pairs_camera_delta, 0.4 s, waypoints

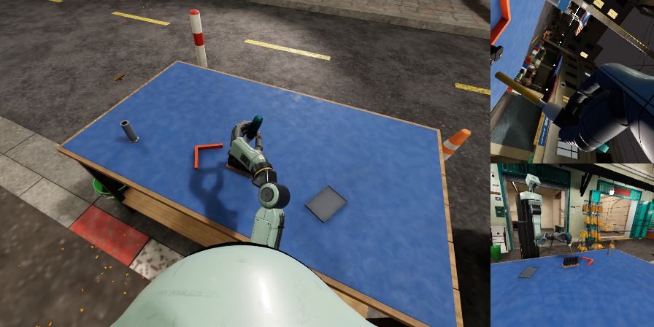R 19 -107 745, 25 -73 63, -94 -33 -1, 24, tips 19 31 149, 27 74 150, 5 73 149, -16 72 146. Base. Camera 773, 0 -61 -79

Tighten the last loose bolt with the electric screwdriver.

position x=+14 y=+6 z=-5 rotation rx=-3.3 ry=+5.5 rz=-3.9 grip=-15 thumb thumb_x=-1 thumb_y=+27 thumb_z=-8 index index_x=-1 index_y=-14 index_z=-5 middle middle_x=+0 middle_y=-6 middle_z=-2 ring ring_x=+0 ring_y=-3 ring_z=-1 | base forward=+0 left=+0 turn_left=+0.0
